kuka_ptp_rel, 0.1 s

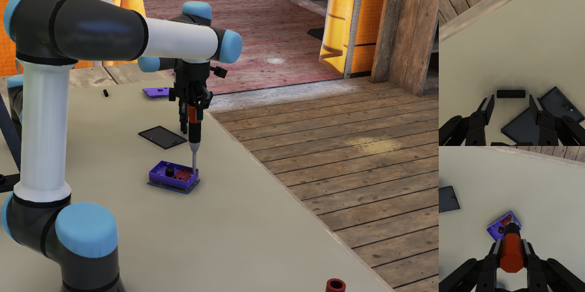R joints 32 10 96 107 90 22, 455 -14 235, 1 1 -100, 17 -99 -1, 32. L joints -4 17 121 138 91 150, 559 328 37, 1 1 -100, -43 -90 -1, 59. Camera -117 -1371 876, 39 80 -45, 91 -41 4

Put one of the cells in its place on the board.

R: GRIP(22.7)
L: PTP_REL {A1 0.01, A2 0.25, A3 0.09, A4 0.34, A5 0.00, A6 0.01}
